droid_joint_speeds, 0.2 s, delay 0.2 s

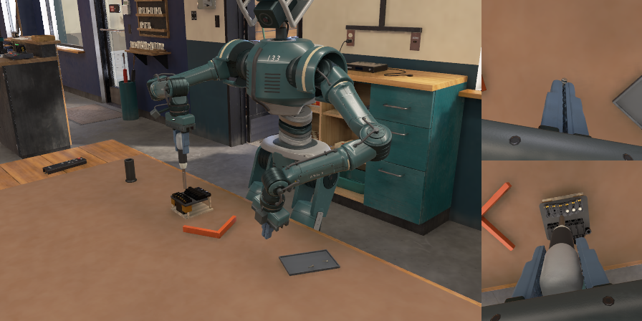R joints 73 30 -75 109 77 -100 74, 410 -85 238, 0 0 -100, 2 -100 0, 35. L joints 28 60 -50 95 84 -76 22, 373 299 56, -15 -34 -93, -1 94 -34, 2. Torso joints 458. Base. Camera 1211 1233 722, -59 -74 -33, -77 63 -3

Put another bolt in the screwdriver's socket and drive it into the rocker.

[0.18, -0.12, -0.18, -0.04, 0.11, 0.11, 0.15, 1.00, 0.03, -0.26, 0.03, -0.20, 0.32, -0.11, 0.43, 1.00, 0.018, 0.000, 0.000, 0.00]
